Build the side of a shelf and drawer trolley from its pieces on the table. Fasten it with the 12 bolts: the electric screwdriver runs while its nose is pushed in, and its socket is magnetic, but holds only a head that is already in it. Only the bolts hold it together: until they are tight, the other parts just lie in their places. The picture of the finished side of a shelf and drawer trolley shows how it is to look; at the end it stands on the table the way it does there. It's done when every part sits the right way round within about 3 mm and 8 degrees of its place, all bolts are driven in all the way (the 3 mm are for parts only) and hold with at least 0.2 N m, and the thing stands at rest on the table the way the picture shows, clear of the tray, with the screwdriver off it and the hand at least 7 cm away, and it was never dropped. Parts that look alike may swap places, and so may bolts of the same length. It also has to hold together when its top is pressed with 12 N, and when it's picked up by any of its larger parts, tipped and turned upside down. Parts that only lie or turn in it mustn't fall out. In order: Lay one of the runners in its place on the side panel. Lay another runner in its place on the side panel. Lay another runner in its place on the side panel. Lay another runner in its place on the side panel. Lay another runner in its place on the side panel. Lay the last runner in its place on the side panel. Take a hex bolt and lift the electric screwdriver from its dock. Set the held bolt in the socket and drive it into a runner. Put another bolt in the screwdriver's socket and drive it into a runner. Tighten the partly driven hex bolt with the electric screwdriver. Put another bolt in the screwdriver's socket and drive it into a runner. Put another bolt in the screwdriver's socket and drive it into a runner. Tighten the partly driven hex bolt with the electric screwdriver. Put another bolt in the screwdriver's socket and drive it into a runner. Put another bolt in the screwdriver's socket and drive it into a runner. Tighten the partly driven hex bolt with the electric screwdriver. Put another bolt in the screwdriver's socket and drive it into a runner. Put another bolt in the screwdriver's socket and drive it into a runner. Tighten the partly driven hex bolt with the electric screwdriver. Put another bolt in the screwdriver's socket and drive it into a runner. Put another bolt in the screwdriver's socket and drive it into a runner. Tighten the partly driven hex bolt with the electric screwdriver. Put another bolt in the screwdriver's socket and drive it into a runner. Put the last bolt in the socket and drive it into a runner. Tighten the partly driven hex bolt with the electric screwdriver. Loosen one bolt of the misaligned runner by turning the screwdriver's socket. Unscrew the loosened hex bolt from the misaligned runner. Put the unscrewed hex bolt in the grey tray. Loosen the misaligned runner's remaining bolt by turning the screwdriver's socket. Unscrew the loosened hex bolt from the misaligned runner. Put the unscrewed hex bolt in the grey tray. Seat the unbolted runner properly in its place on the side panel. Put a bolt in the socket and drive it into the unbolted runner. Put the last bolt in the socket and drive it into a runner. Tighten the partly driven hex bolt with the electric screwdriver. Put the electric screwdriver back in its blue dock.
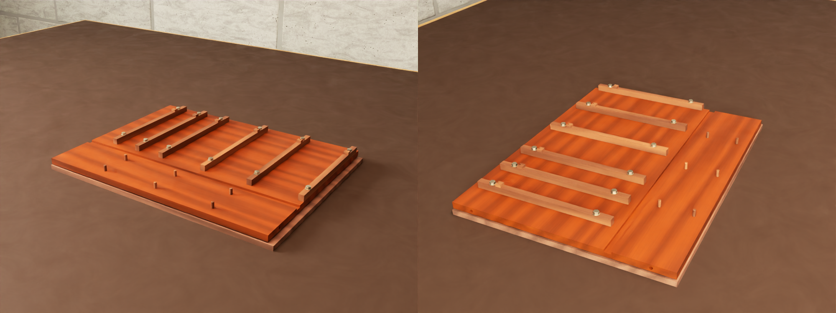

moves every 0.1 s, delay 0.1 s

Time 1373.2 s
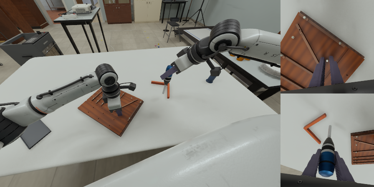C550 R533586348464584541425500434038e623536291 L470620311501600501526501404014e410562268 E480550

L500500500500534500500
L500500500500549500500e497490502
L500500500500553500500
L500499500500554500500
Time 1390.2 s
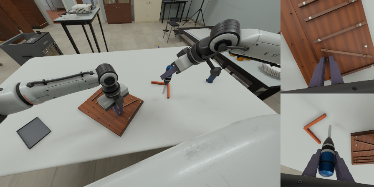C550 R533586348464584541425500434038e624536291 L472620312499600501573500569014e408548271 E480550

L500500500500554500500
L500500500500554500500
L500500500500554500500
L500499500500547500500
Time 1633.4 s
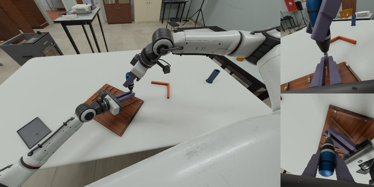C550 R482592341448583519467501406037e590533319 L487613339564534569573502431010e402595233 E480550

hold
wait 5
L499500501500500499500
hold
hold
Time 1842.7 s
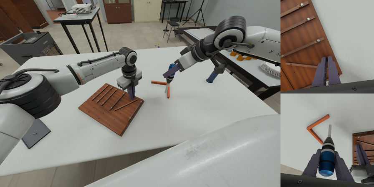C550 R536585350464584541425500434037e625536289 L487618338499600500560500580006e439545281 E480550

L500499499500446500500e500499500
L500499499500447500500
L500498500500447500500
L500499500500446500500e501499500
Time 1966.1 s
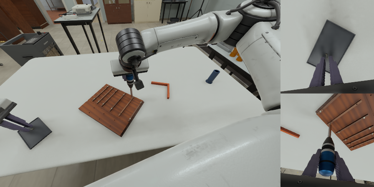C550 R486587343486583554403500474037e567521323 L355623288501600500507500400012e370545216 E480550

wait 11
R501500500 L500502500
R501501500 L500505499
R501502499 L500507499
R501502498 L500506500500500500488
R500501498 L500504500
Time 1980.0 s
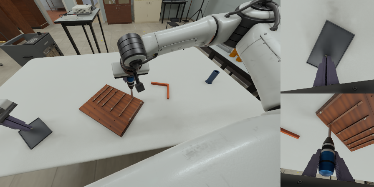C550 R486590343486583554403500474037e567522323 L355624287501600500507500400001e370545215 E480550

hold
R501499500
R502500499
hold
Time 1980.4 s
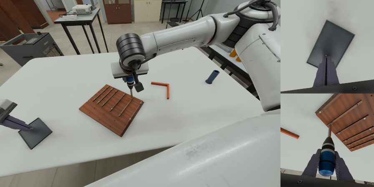C550 R486590343486583554403500474037e566522323 L355624287501600500507500400001e370545215 E480550

R500500500
hold
hold
hold
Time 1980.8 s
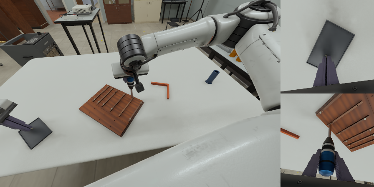C550 R486590343486583554403500474037e567522323 L355624287501600500507500400001e370545215 E480550

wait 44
R500501499
R499503499
R498503499
R499501500
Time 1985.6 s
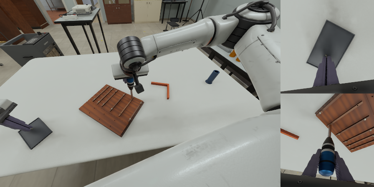C550 R486591343486583554403500474037e566523323 L355624287501600500507500400001e370545215 E480550

R501500501
R502500501 L500500500
R502500500
R501499498
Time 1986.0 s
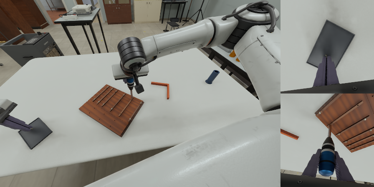C550 R486592343485583554403500474037e567523323 L355624287501600500507500400001e370545215 E480550

R499499497
R497499498
R498499501
R500499503
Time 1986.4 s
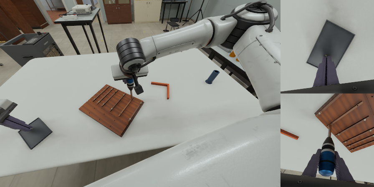C550 R486592343486583554403500474037e566523323 L355624287501600500507500400001e370545216 E480550

R502499501
R503499500
R501500498
R499500498
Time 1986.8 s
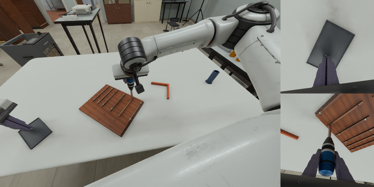C550 R486592343485583554403500474037e567523323 L355624287501600500507500400001e370545216 E480550

R499500499
R500500500500500499500
hold
hold
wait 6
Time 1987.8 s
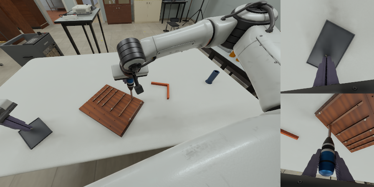C550 R486592343486583554403500474037e566523323 L355624288501600500507500400001e370545216 E480550

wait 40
L500499500
R500501500 L500493500
R500503500 L501484501
R501505500 L508476502500501496500
R501506500 L517472502499501492500
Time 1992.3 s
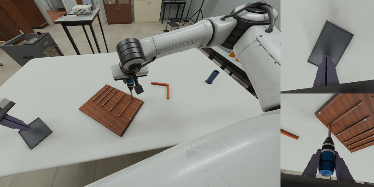C550 R486592343486583554403500474037e566523324 L355620288501600501507501400001e370544215 E480550

R501506500 L526479503498501488500
L533491503498502484500
L537498504499502482500
L538498505499501482500
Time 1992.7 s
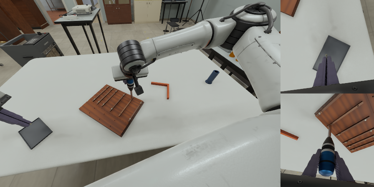C550 R486593343486583554403500474037e566524324 L365612289518598499505498400001e370543217 E480550

L537496505499501482500
R501505501 L537496505499502482500
L537497505499502483500
R501505500 L538497505499501483500
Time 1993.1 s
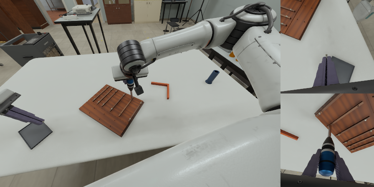C550 R486593343486583554403500474037e566524324 L382611292544590498502497400001e371547221 E480550

L537496505499501482500
L536495504500501482500e504508508
L536496503500501482500
L536496504500501482500
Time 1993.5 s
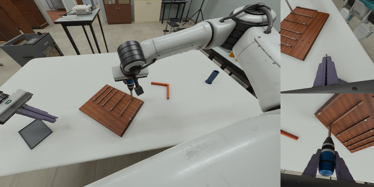C550 R486594343486583554403500474037e566524324 L398610294567575496499496400001e373552225 E480550

L535496505499501482500
L535494505499501483500
L536494505500501483500
L536495505500500482500e506516506
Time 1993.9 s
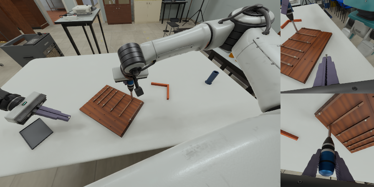C550 R486594343486583554403500474037e566525324 L414609296584554495496496400001e376559229 E480550

R501505501 L535495505500500482500
L534493505500501483500
L532494504500500484500
R501504500 L528495504500500485500
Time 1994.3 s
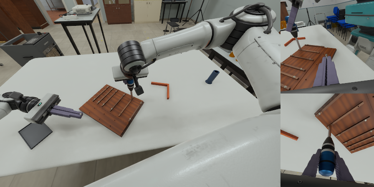C550 R486593343486583554403500474037e566524324 L430606299595530494494499400001e379565232 E480550

L520496503500500489500
L513498503500500493500e508514502
L506499502500500496500
L502500500
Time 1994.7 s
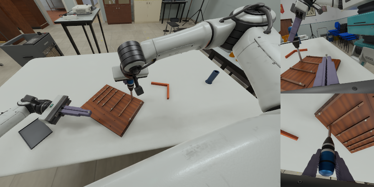C550 R486593343486583554403500474037e566524324 L439604300599513494494500400001e383572234 E480550

L500500500
hold
hold
hold
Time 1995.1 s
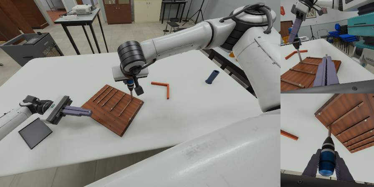C550 R486593343486583554403500474037e566524324 L440604300599511494494500400001e384573234 E480550

hold
hold
R501500500
R501497500
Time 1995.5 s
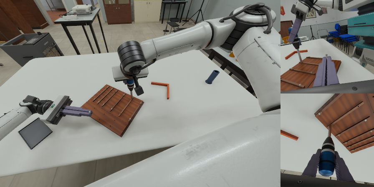C550 R486593343486583554403500474037e566524324 L440604300599511494494500400001e384573234 E480550

hold
hold
R500498500
hold
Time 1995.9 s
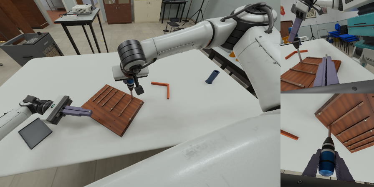C550 R486593343485583554403500474037e566524324 L440604300599511494494500400001e384573234 E480550

hold
hold
hold
hold
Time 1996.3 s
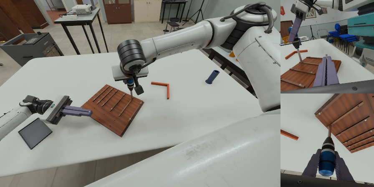C550 R486593343486583554403500474037e566524323 L440604300599511494494500400001e384573234 E480550

hold
hold
hold
hold
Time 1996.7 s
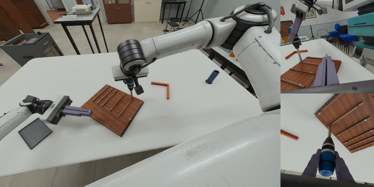C550 R486593343486583554403500474037e566524323 L440604300599511494494500400001e384573234 E480550

hold
hold
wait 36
R499499498502500498500
R495500495505500494500
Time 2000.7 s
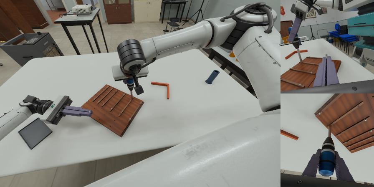C550 R486593343486583554403500474037e566524323 L440604300599511494494500400001e384573234 E480550

R491502493508500490500
R489503491509500488500
R488503491510500488500
R488504491510500488500
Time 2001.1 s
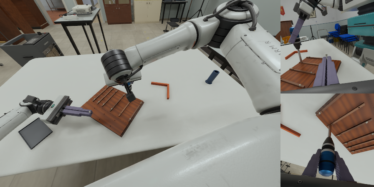C550 R482593340496578562404514475037e552522323 L440604300599511494494500400001e384573234 E480550

R489503492509500489500
R492502494508499491500e465496490
R495498497506499493500e476488489
R499491499e489484491
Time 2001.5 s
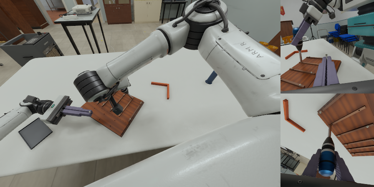C550 R477594336507569572408532478037e534521319 L440605300599511494494500400001e384573234 E480550

R494484495500500500500
R484481485497499504500
R474477478495498506500
R468473473493497507500
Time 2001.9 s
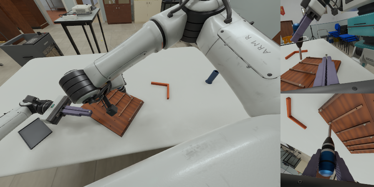C550 R474588333507569572408533478037e530515316 L440604300599511494494500400001e384573234 E480550

R465471472493497508500
R464471472493497509500
R464471472493497509500
R465470472493497508500
